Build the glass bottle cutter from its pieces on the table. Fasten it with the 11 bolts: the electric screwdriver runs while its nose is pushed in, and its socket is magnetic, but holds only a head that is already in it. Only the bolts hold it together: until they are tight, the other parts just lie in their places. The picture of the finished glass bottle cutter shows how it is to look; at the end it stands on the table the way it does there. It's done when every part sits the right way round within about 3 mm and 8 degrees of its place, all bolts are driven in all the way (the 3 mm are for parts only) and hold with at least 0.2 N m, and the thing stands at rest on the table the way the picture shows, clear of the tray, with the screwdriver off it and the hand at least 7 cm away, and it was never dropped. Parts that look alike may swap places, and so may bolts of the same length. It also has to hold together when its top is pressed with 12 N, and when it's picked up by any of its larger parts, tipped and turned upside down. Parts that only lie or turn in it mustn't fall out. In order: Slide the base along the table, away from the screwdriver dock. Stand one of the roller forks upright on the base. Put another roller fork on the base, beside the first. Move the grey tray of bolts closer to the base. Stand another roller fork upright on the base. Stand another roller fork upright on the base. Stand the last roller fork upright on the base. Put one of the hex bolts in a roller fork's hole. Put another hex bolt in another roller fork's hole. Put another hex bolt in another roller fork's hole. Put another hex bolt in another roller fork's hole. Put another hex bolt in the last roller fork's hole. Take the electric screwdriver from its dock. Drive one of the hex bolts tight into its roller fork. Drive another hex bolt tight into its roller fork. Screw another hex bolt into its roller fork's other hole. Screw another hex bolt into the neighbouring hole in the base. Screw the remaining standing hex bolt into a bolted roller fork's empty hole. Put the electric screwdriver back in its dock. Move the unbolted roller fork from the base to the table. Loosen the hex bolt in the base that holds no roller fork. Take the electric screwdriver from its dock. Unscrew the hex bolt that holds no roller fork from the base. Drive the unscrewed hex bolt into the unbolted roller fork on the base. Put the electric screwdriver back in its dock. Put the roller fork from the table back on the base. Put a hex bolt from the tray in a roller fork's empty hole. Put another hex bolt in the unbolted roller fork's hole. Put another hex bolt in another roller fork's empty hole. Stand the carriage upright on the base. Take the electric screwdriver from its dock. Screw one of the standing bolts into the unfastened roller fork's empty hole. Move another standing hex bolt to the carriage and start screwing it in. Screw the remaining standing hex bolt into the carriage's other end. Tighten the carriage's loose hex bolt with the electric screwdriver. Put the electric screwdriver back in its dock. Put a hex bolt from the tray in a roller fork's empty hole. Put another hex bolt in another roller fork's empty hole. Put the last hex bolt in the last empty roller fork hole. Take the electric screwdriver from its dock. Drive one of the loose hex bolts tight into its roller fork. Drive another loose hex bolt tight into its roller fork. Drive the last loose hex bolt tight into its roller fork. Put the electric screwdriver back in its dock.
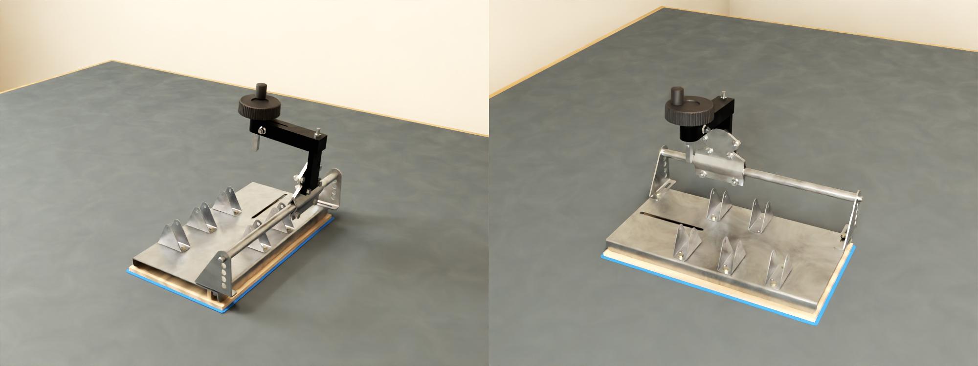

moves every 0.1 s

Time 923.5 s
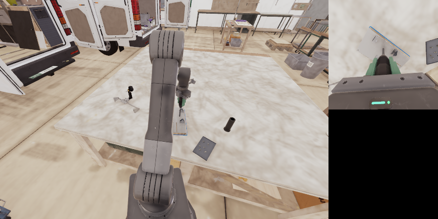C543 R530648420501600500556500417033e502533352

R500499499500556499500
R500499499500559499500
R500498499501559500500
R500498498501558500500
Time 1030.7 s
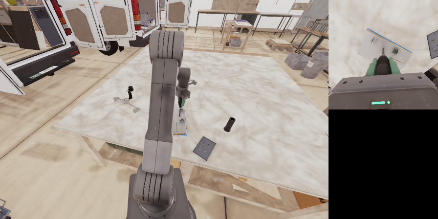C543 R529648421501600500541500409032e501533352

R500499499500556499500
R500498499500556499500
R500498499500557500500
R500498499500557500500
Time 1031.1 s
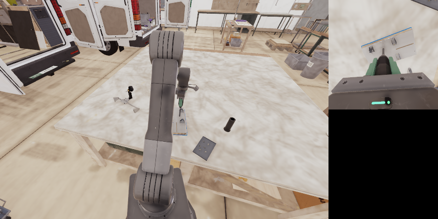C543 R530648421501600500459500409032e501534352

R499498499500557500500
R499498499500556500500
R499498498500556500500
R499498498500557500500
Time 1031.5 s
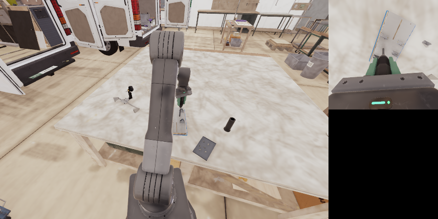C543 R529648420501600499405500469032e501534352

R499498498500557499500
R499498499500557499500
R499498499500557500500
R499498499501556500500
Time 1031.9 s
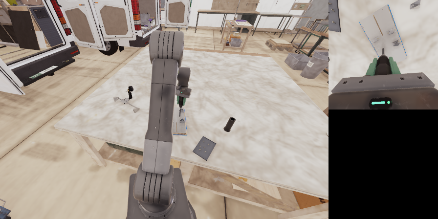C543 R529648420501600498409501541032e501534352

R499498498501556500500
R499498498500557500500
R499498499500557500500
R499498500500557500500
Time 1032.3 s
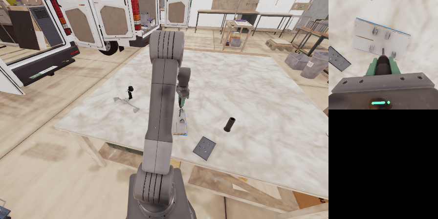C543 R529648420500600499479501598032e502534352

R499498499501557500500
R500498499501557499500
R500498499500556499500
R499498500500556500500
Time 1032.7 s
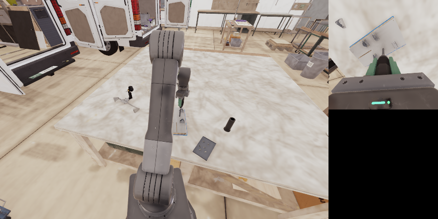C543 R529648420500600500558500581032e501533352

R499499500500557500500
R500499499501557500500
R500499499501556500500
R500498499500542500500
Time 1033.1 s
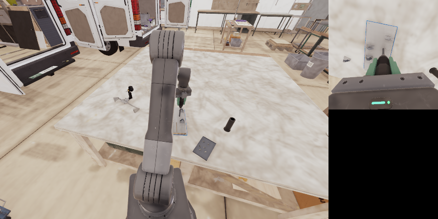C543 R529648420500600501599500513032e502533351

R500498499500520500500
hold
hold
R499499499
hold
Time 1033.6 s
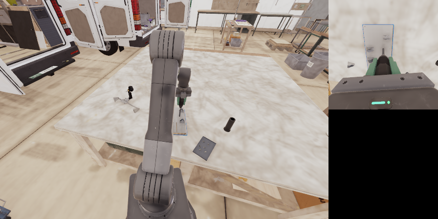C543 R529648420500600501600500504032e502533351

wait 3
R499498499500501500500
hold
hold
R500498499
hold
hold
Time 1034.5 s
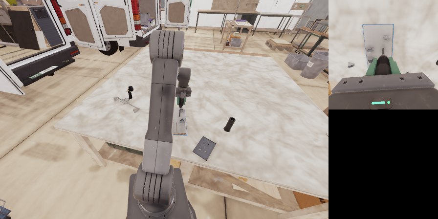C543 R529648420500600501600500503032e502533352

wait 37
R500497499
R501496500
R501495500
R500495499
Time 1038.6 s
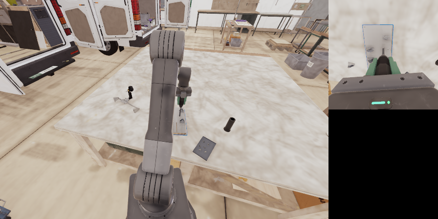C543 R529648421500600501600500503032e502533351

hold
hold
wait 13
R499499499
R499500500
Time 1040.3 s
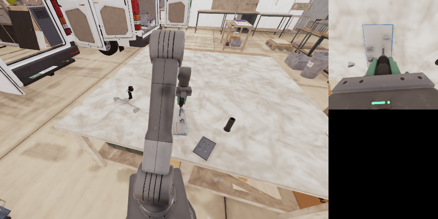C543 R529647421500600501600500503032e502533351

R499501500500497500500
R500501499500491500500
R500500499500485500500
R499499499500480500500
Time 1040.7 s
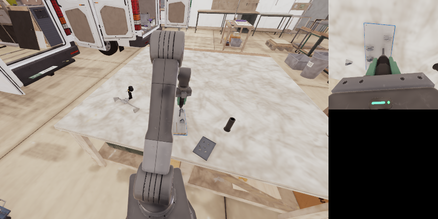C543 R529648421500600501599500512032e502534352

R498499499500477500500
R499499499500475500500
R499499498500474500500
R500498498500474500500
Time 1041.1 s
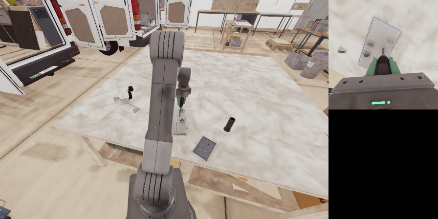C543 R529648421500600500587500550032e502534352

R500498498500475500500
R501498499501475500500
R501498499501474500500
R500498500500474500500
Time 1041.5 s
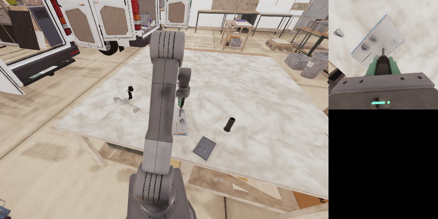C543 R530648420499600500566500575032e502534352

R499498501500475500500
R497499500500475500500
R497498498500474500500
R498498497500474500500
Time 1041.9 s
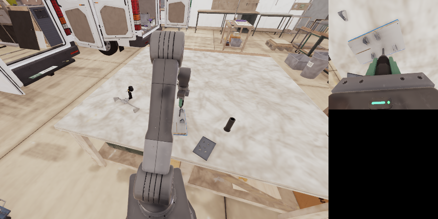C543 R529648421499600500528500596032e502534352

R500499498500474500500
R501499498500474500500
R501499498500475500500
R500499499501475500500
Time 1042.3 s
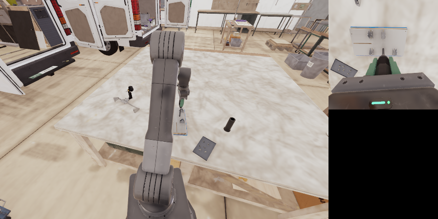C543 R529649420499600499491501600032e502534352

R500499500501468500500
R499500500500456500500
R499500500501448500500
R499501499501446500500
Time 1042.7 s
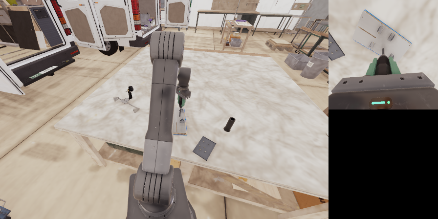C543 R529649420500600498435501576032e502534353

R500501500501445500500
R500501500501445500500
R500501499501445500500
R500500499502445501500
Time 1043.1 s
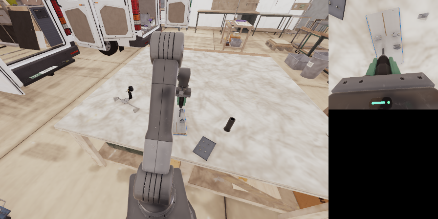C543 R530649420500600498400500506032e502534353

R500499499501445501500
R499499499501445500500
R498499499501445500500
R499499499501445500500
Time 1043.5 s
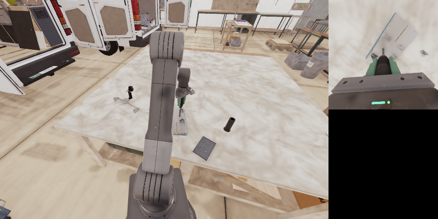C543 R530649420501600499427500432032e501534353

R500499500500445501500
R500499500500445501500
R499499499501445501500
R499499499501445501500
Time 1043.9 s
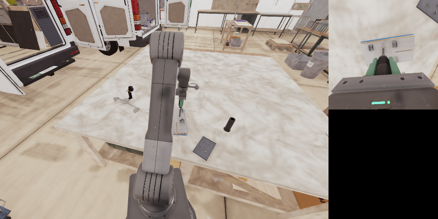C543 R530649420501600499500499400032e502534352

R499498500501445500500
R499498500500445500500
R499499500500445501500
R499499500501445501500
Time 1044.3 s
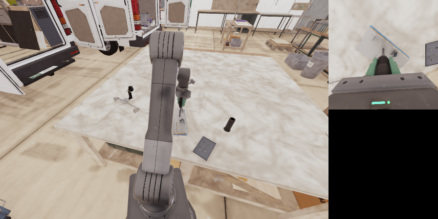C543 R530649421501600500572499431032e502534352

R499499499501458501500
R499499499501479500500
hold
hold
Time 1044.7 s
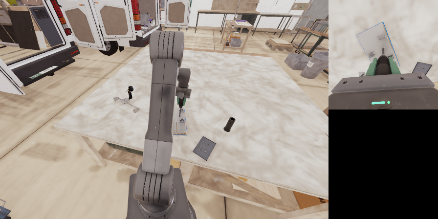C543 R529649421501600500593499464032e502534352

hold
hold
hold
hold
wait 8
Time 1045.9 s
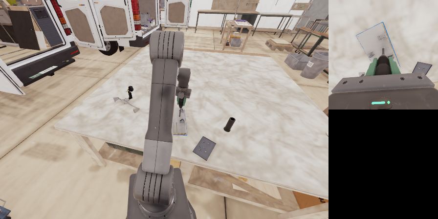C543 R529649421501600500593499463032e502534352

R499498500
R498497500
R498496499
R498494499
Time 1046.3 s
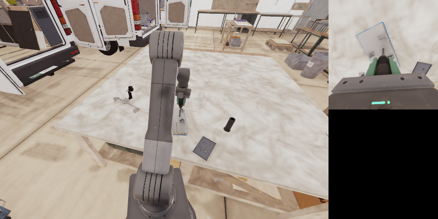C543 R529649421501600500593499463032e501534352

R499493499
R499493499
R500495499500510501500
R500496499500532500500
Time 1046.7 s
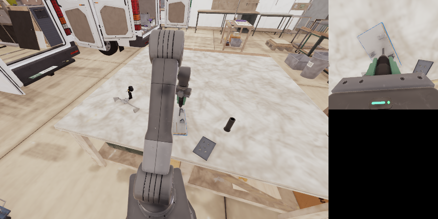C543 R529647421500600501588500453032e501533351

R500498499500549500500
R500498499500555500500
R500498499500556499500
R500498499500556499500
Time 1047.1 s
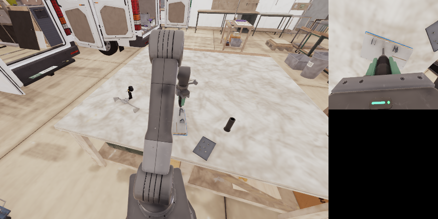C543 R529647421501600500527500404032e501533351

R499499498500556500500
R500499498500556500500
R500498498500556500500
R500498499500556500500
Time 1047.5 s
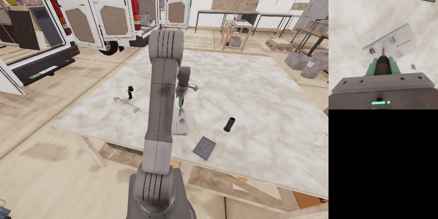C543 R530647420501600500447500415032e501533351

R500498499500557500500
R499498499500557500500
R499498499500556500500
R499498499500556500500
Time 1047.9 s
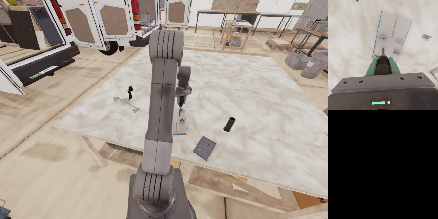C543 R530647420501600499402501482032e501533351

R499498498500556500500
R499498498500556500500
R499498499500556500500
R499499499500557500500
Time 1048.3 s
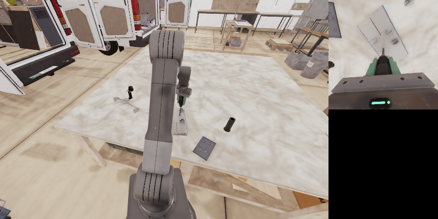C543 R529647420500600499420501560032e502533351

R498499499500557499500
R499498499500556499500
R499498500500556500500
R499498500501556500500
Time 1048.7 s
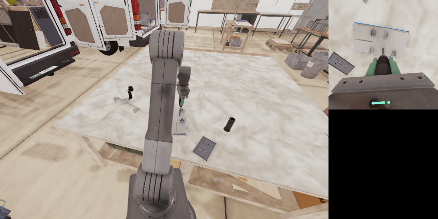C543 R529647420499600499491501600032e502533351

R499498499501556500500
R499498499500556500500
R500498499500557500500
R500498500500557499500
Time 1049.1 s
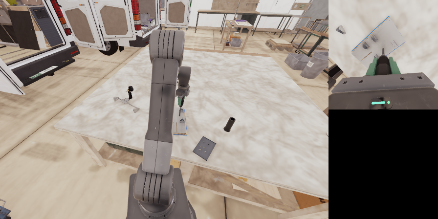C543 R529647421499600500568500573032e502533351

R500498499500556499500
R499498499500556500500
R499498499500546500500
R500498499500524500500
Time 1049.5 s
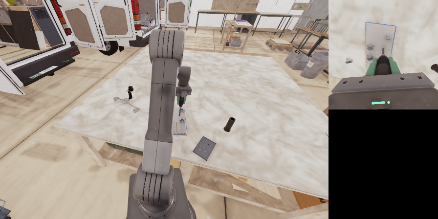C543 R529646421500600500599500511032e501533351

hold
R500499499500501500500
hold
R499498499
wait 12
R500499499
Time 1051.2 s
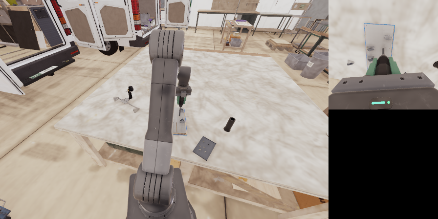C543 R529647421500600500600500509032e501533351

R501502499
R501503498500498500500
R501502498500493500500
R500499499501487500500
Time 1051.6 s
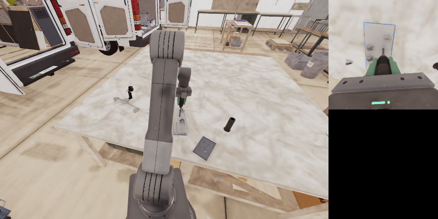C543 R529648420500600500599500513032e502533352

R499499500501481500500
R499499500500477500500
R499499499500475500500
R499499498500475500500
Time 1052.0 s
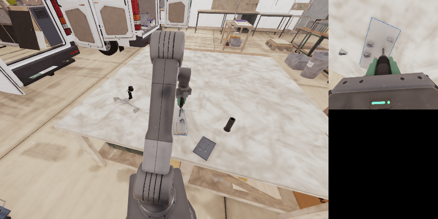C543 R529648421499600500590500544032e502534352

R499499497500475500500
R500499498500474500500
R500498498500474500500
R501498499500475500500
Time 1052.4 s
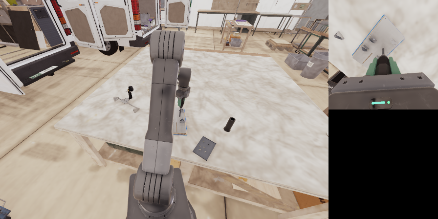C543 R529648420499600500567500574032e502533352

R500498500500475500500
R499499500500474500500
R498499500500474500500
R498499499500474500500
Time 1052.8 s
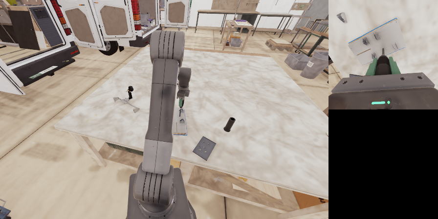C543 R529648420499600500534500594032e502534352

R498499499500474500500
R499499498500474500500
R500499498500475500500
R500499497500475501500
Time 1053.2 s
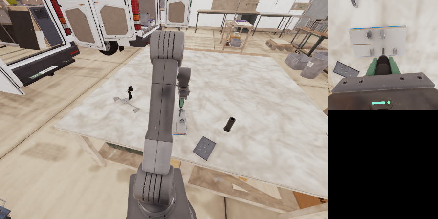C543 R529649420500600499501501600032e502534352

R500499498500474500500
R499499499500470500500
R499498499500460500500
R499498498500450500500
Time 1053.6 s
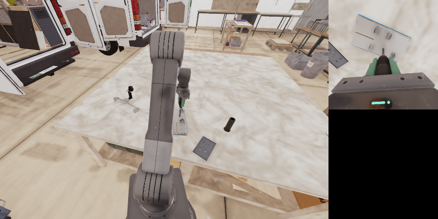C543 R529649420500600499451500587032e502534352

R500499498500446500500
R500499499500446501500
R500499499499446501500
R499499499500446500500
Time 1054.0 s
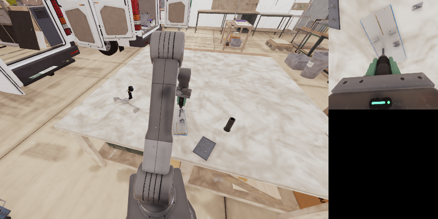C543 R530649420500600499403500526032e502534352

R499500499500446500500
R500500499500446500500
R500500499500446501500
R500500499500446501500
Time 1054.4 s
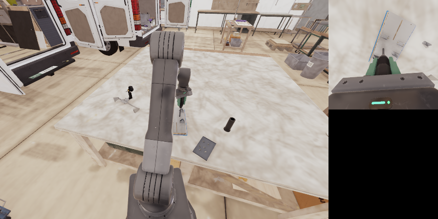C543 R530649420501600499409500458032e502534353

R499500499500446500500
R499500499500445500500
R499500499500445500500
R500500499500446501500
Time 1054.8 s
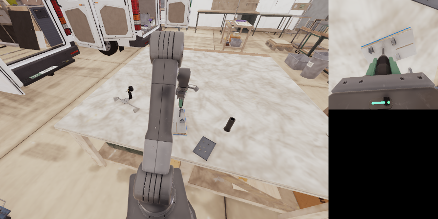C543 R530649420501600500477500403032e502534352

R500500499500446501500
R499500499500446501500
R498500499500446500500
R498500499500446500500
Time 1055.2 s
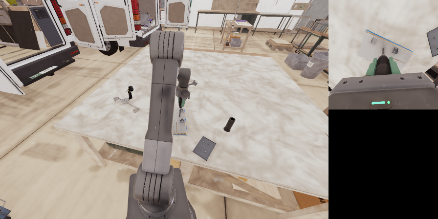C543 R530649421501600500545500411032e502534352

R499500499500446501500
R499500499500454501500
R499500499500474501500
hold
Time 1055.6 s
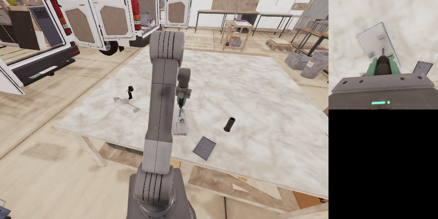C543 R529649421501600500593500463032e502534352

hold
hold
hold
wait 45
R499499499
